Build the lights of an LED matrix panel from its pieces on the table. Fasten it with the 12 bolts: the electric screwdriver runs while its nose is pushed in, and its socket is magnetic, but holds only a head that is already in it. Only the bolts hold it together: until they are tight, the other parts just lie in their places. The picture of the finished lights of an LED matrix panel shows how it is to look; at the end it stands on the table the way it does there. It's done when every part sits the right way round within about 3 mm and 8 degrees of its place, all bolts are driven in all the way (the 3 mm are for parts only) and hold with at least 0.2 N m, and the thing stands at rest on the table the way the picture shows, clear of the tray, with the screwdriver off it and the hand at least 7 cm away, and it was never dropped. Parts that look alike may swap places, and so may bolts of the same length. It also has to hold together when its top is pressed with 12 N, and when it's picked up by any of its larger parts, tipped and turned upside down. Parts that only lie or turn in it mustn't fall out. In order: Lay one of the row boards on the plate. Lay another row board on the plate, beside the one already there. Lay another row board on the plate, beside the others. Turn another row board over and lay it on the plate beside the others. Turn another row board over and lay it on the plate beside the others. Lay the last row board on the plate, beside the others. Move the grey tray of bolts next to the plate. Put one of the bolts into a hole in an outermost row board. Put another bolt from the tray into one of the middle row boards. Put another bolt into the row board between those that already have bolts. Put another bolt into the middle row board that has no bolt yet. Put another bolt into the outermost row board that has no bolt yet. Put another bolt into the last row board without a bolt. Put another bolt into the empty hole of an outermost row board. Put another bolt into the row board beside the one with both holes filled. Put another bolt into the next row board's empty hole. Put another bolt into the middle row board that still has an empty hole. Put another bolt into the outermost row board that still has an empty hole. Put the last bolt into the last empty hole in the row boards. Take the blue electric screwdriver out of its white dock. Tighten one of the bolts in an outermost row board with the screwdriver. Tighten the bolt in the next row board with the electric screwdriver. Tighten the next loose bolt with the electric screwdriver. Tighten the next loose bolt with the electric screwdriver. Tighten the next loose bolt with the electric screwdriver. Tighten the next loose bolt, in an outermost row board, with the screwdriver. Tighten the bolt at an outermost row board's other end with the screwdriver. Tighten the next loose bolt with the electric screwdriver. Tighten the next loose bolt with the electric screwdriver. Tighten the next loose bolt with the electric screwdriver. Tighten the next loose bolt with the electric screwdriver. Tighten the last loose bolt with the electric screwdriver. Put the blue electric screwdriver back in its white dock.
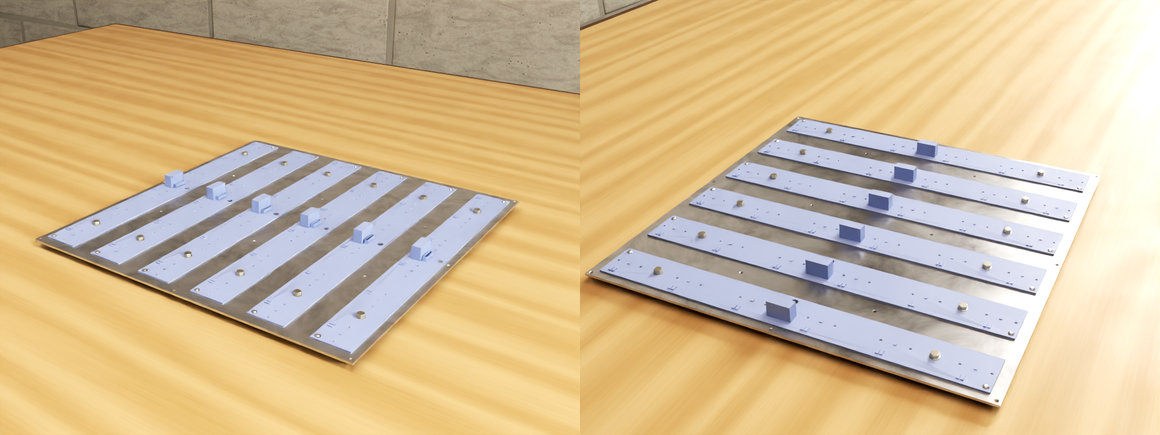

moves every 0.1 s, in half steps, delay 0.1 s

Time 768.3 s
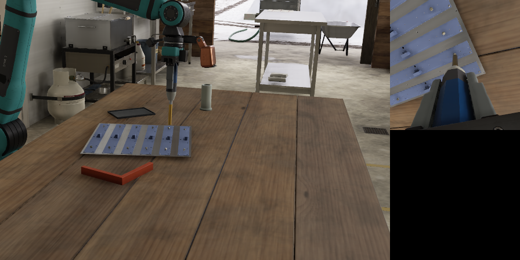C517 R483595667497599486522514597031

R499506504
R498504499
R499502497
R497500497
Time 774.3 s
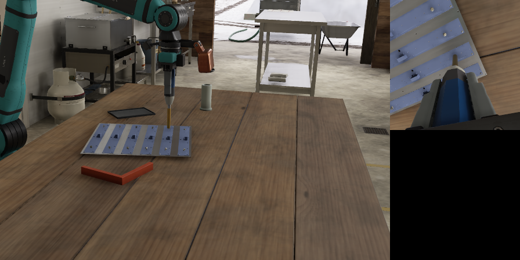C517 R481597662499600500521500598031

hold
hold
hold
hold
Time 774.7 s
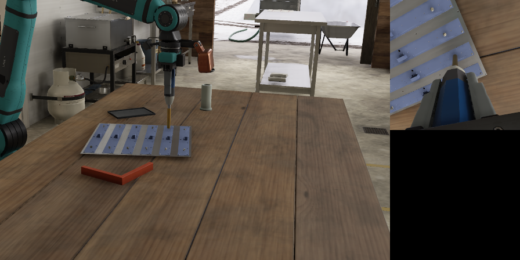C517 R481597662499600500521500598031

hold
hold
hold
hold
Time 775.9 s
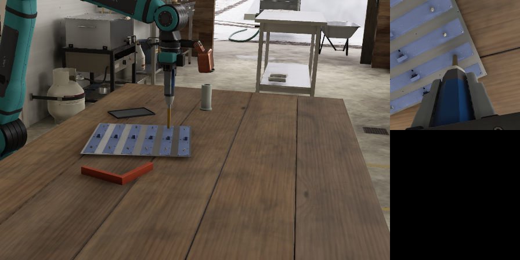C517 R481597662499600500521500598031

hold
hold
hold
hold
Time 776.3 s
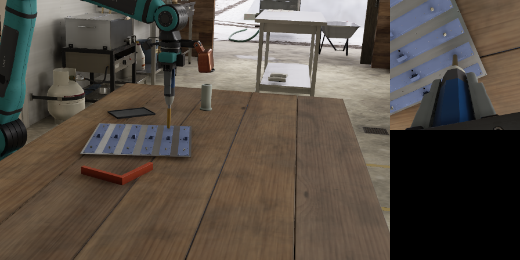C517 R481597662499600500521500598031

hold
hold
hold
hold
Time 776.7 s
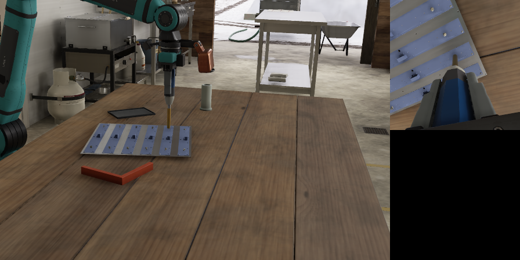C517 R481597662499600500521500598031

hold
hold
hold
hold
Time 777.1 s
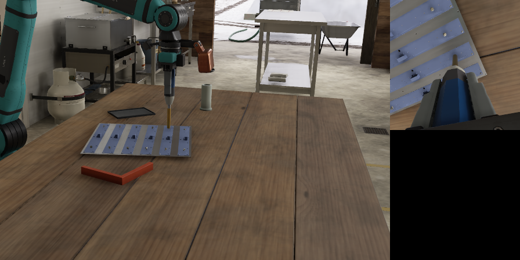C517 R481597662499600500521500598031

hold
hold
R497498501
hold
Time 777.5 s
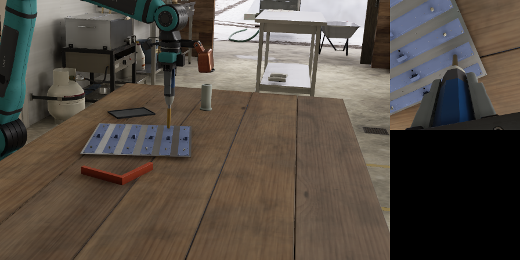C517 R481597662499600500521500598031

R498502499
hold
R499504502
hold
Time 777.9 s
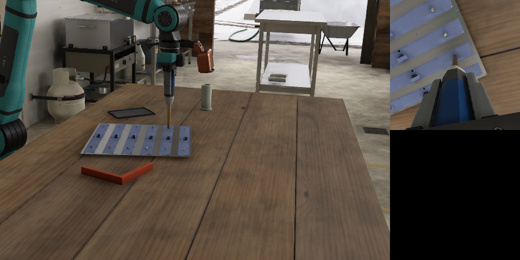C517 R481597662499600501521500598031

hold
R500502504
hold
R499504502
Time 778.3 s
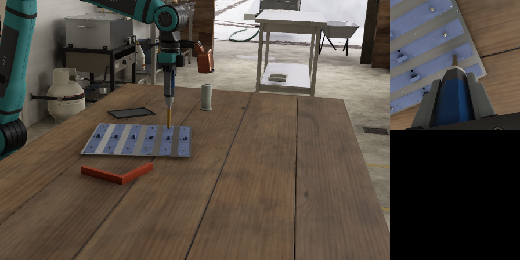C517 R481597662499600500521500598031

hold
R497506501
R499506504
R499506504
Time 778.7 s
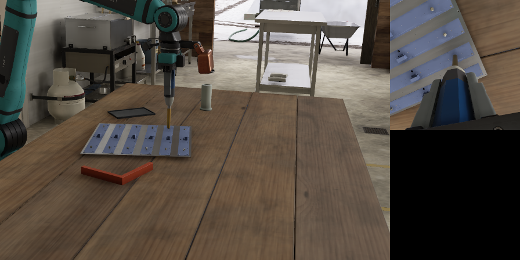C517 R481598662499600500521500598031

R499506504
R499508502
hold
hold
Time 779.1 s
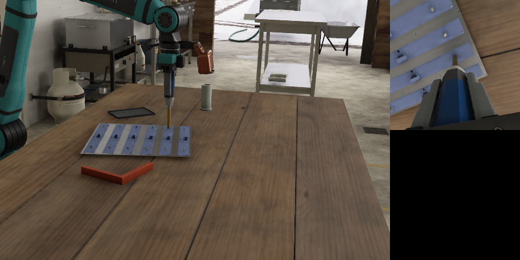C517 R481598662499600500521500598031

R499506502
R499506502
R499508502
hold
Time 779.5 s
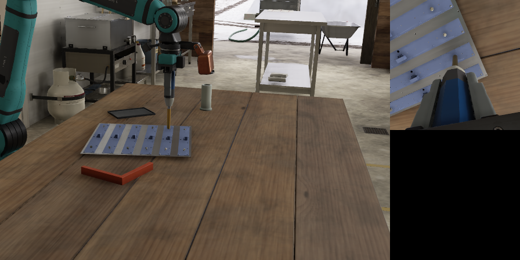C517 R481598662499600500521500598031

hold
R499508502
hold
hold
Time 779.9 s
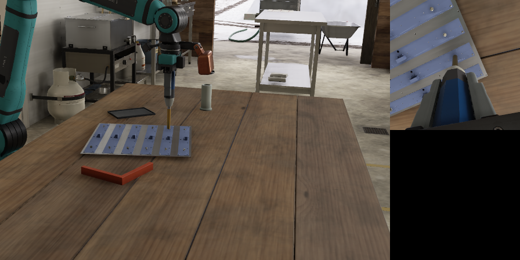C517 R481598662499600501521500598031

hold
R497508503
hold
hold
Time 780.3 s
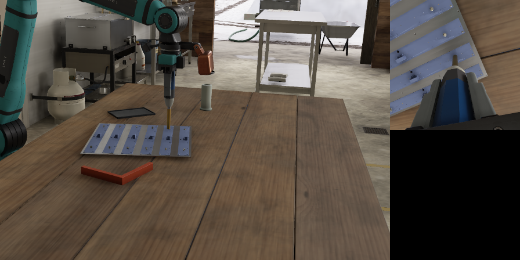C517 R481598662499600500521500598031

hold
R499506502
hold
R499506502
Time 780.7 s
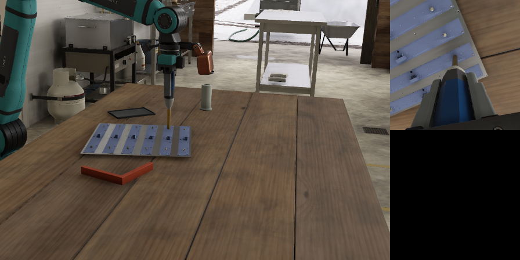C517 R481599662499600500521500598031

hold
hold
hold
hold
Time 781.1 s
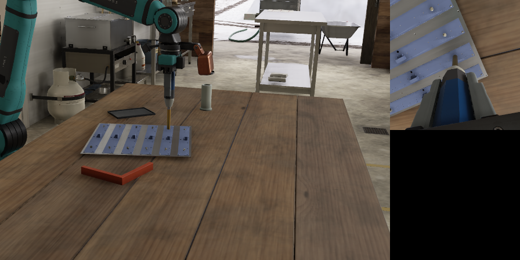C517 R481599662499600500521500598031

hold
hold
hold
hold
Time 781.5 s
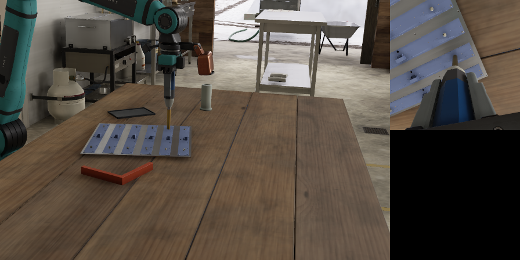C517 R481599662499600501521500598031

hold
hold
hold
hold
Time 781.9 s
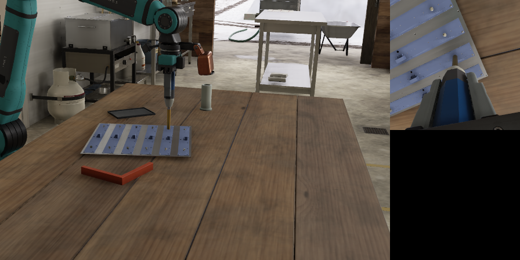C517 R481599662499600501521500598031

hold
hold
hold
hold
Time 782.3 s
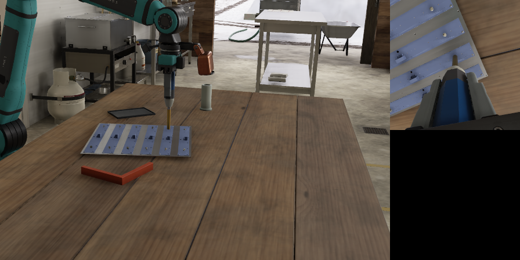C517 R481599662499600501521500598031

hold
hold
hold
hold
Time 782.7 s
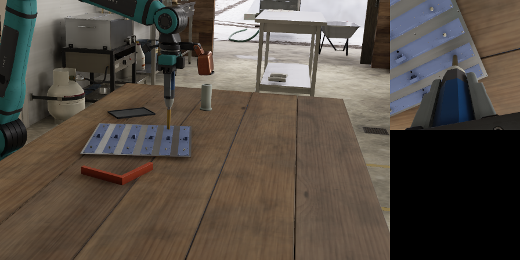C517 R481599662499600501521500598031

hold
hold
hold
hold
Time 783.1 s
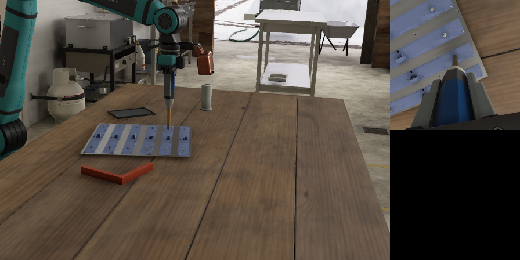C517 R481599662499600501521500598031

hold
hold
hold
hold
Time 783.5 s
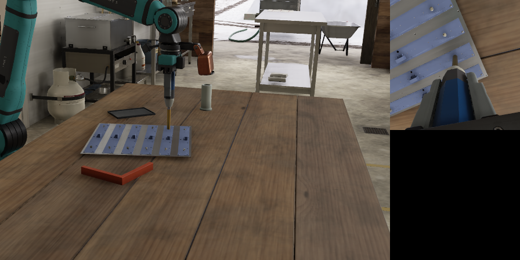C517 R481599662499600501521500598031

hold
hold
hold
hold
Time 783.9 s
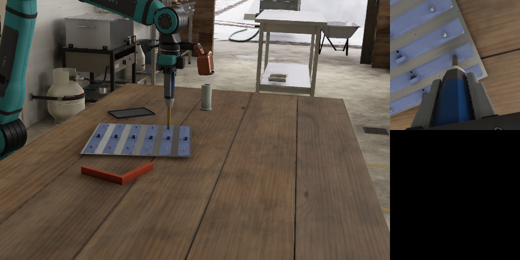C517 R481599662499600501521500598031

hold
hold
hold
hold
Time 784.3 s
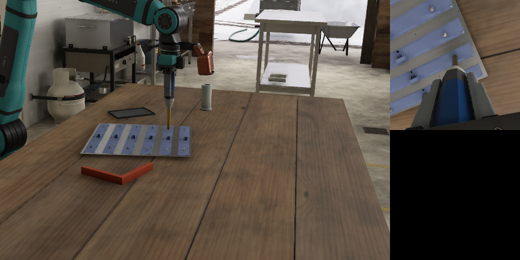C517 R481599662499600501521500598031

hold
hold
hold
hold
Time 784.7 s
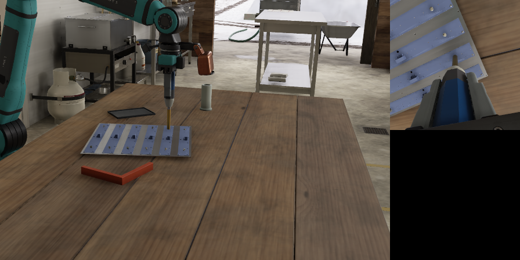C517 R481599662499600501521500598031

hold
hold
hold
hold
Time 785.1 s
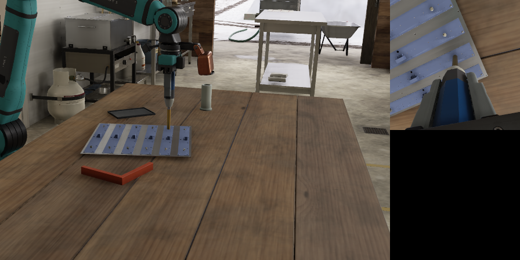C517 R481599662499600501521500598031

hold
hold
hold
hold
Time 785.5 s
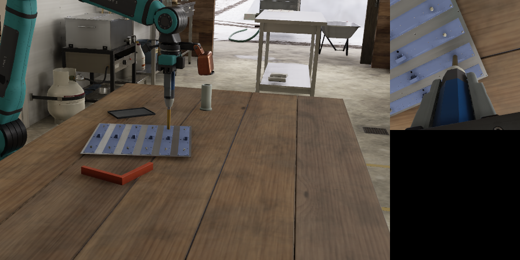C517 R481599662499600501521500598031

hold
hold
hold
hold
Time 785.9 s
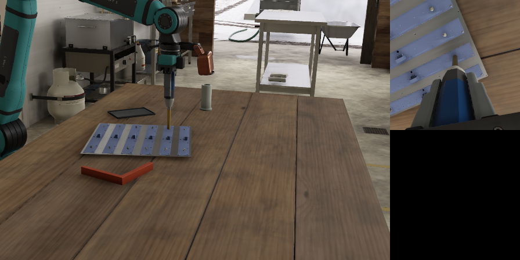C517 R481599662499600501521500598031

hold
hold
hold
hold
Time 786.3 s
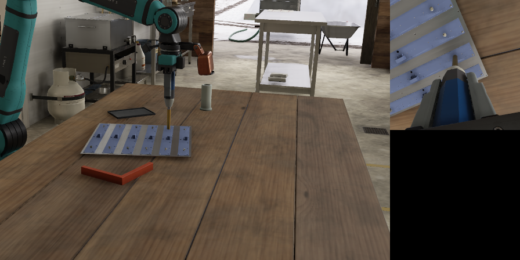C517 R481599662499600501521500598031

hold
hold
hold
hold
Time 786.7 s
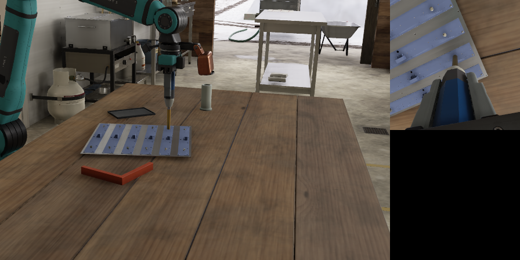C517 R481599662499600501521500598031

hold
hold
hold
hold
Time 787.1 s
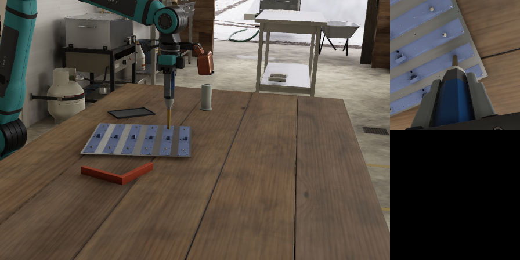C517 R481599662499600501521500598031

hold
hold
hold
hold
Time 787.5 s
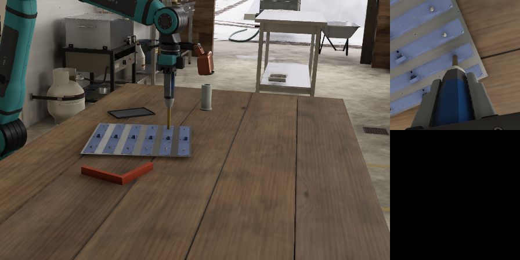C517 R481599662499600501521500598031

hold
hold
hold
hold
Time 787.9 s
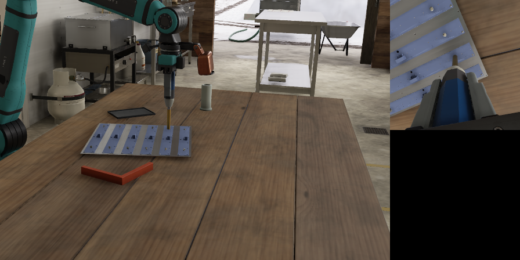C517 R481599662499600501521500598031

hold
hold
hold
hold
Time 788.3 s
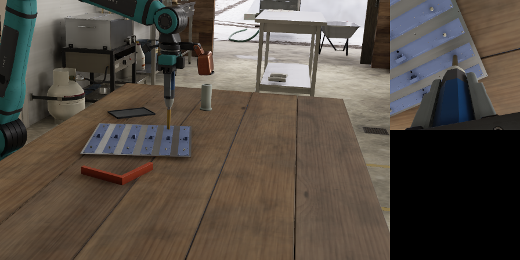C517 R481599662499600501521500598031

hold
hold
hold
hold
